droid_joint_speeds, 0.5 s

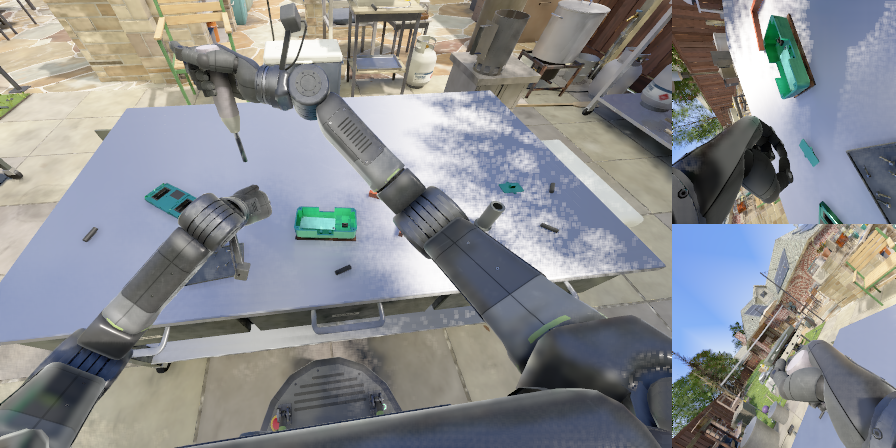R joints 67 -2 -41 67 102 -36 38, 561 198 419, -38 92 10, 92 38 6, 0, tips 36 65 102, 19 34 74, 6 32 73, -9 27 70, -21 27 68. L joints 35 29 -40 120 13 -83 -31, 506 163 117, 56 51 -65, -51 83 22, 0, tips 18 -39 106, 19 -52 108, 7 -43 71, -10 -41 64, -21 -40 58. Torso joints 269. Base. Head -7 50. Camera 99 -7 590, 59 -8 -80, -12 -99 1

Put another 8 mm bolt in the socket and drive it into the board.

[-0.26, 0.14, -0.02, 0.26, -0.01, 0.04, -0.07, 1.00, 0.000, 0.000, 0.000, 0.000, 0.000, 0.000, 0.000, 0.000, 0.000, 0.000, 0.002, 0.002, -0.003, 0.000, 0.002, 0.08, -0.43, -0.42, -0.33, -1.23, -0.15, 0.36, 1.00, 0.000, 0.000, 0.000, 0.000, 0.000, 0.000, 0.000, 0.000, 0.000, 0.000, 0.000, 0.000, 0.000, 0.000, 0.000, -0.001, 0.000, 0.000, 0.000, 0.00, 0.00]
